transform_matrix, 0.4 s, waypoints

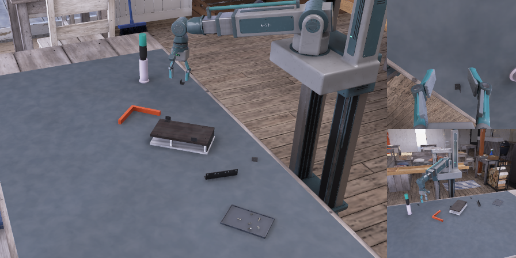R 471 -342 81, 5 5 -100, 71 -70 0, 61. Base. Camera 1324 1510 1097, -38 -75 -54, -90 44 2
matrix: 0.698 0.715 0.052 0.471 0.713 -0.700 0.048 -0.342 0.071 0.003 -0.997 0.081; gripper: 0.061
base: 0.000 0.000 0.000

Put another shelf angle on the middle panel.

matrix: 0.711 0.703 0.010 0.431 0.703 -0.711 -0.002 -0.403 0.006 0.009 -1.000 0.074; gripper: 0.062
